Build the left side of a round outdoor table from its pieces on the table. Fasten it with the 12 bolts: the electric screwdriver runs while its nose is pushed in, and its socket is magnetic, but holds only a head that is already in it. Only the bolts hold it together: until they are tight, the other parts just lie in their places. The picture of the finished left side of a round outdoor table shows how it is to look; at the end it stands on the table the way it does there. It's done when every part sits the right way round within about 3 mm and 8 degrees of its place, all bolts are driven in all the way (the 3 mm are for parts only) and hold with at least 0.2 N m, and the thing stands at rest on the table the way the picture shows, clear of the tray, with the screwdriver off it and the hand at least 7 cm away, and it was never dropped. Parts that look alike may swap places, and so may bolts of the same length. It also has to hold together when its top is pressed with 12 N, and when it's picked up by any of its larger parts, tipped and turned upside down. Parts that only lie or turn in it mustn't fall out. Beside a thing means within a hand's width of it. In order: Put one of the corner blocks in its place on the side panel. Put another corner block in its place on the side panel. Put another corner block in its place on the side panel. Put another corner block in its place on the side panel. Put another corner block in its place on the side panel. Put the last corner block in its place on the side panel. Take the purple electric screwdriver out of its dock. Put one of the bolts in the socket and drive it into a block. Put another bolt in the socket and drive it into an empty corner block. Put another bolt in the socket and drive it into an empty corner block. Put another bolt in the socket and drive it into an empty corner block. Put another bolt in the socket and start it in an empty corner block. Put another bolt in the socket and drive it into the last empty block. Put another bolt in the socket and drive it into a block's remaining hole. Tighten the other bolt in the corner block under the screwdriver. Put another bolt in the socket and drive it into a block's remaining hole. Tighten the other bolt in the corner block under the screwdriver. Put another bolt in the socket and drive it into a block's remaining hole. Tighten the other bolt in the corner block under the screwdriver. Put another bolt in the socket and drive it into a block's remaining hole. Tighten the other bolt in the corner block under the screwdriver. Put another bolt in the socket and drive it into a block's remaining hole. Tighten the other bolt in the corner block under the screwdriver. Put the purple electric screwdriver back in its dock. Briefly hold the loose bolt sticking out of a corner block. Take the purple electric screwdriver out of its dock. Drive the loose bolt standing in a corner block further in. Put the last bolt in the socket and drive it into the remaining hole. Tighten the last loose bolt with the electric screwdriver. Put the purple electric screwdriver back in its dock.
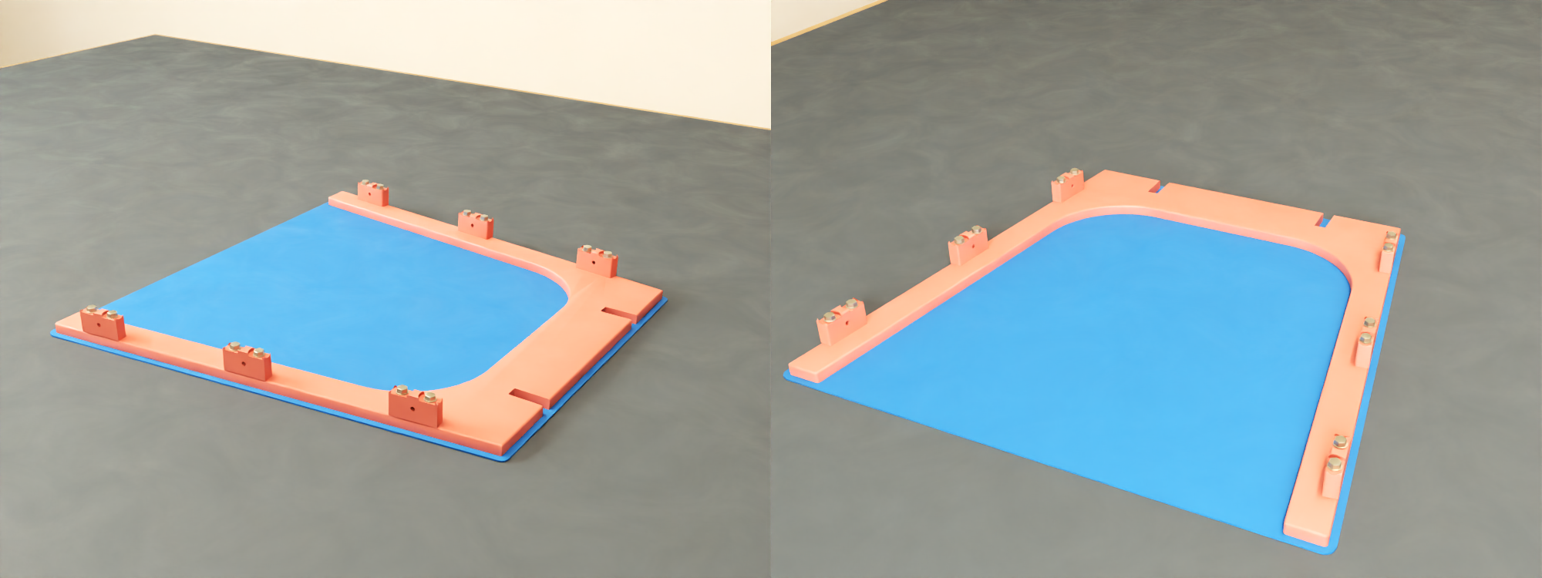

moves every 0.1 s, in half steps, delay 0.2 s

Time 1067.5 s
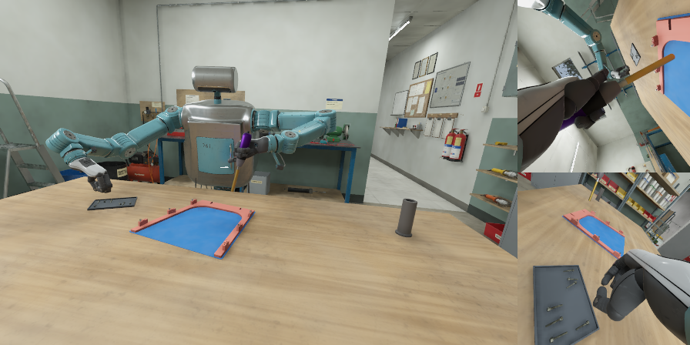C513 R367574446514598511592491462000t518537606i519557608m507544574e347539514 L480534441446525419584517449000t565404579i521471575m505473562e574503515

R524500514497462503500
R526502515497462503500
R526504515497462503500
R525506513499462503500
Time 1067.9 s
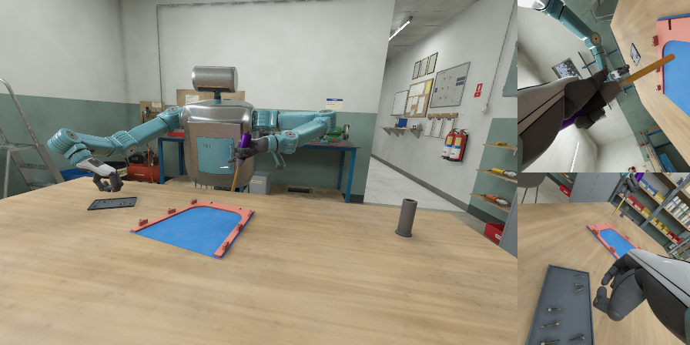C513 R372574449509599512599492490000t518537606i519557608m507544574e351537510 L480534441446525419584517449000t565404579i521471575m505473562e574503515

R525506513499464503500
R526508515497464503500e514488487
R524512515497462503500
R524514515496462502500e510488489
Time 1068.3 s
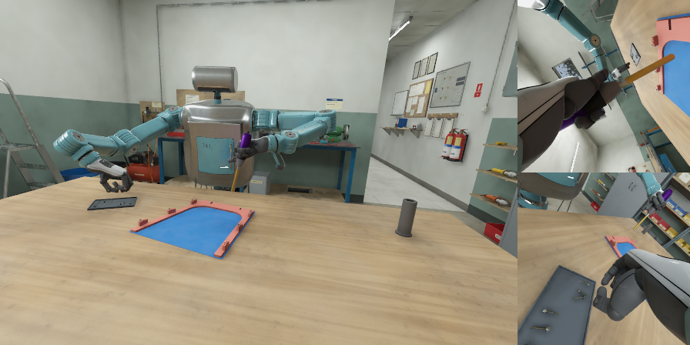C513 R377575451504599512598494517000t518537606i519557608m507544574e356535507 L480534441446525419584517449000t565404579i521471575m505473562e574503515

R526516515496464502500e507488490
R519516513497468503500
R516512511498472501500
R512510508500482500500e508496492
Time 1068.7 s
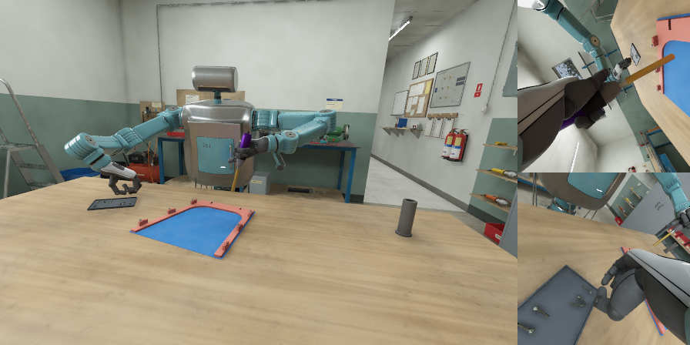C513 R382578454499600509590497544000t518537606i519557608m507544574e358533505 L480534441446525419584517449000t565404579i521471575m505473562e574503515

R508504503500490500500
hold
R501500502500498500500
hold
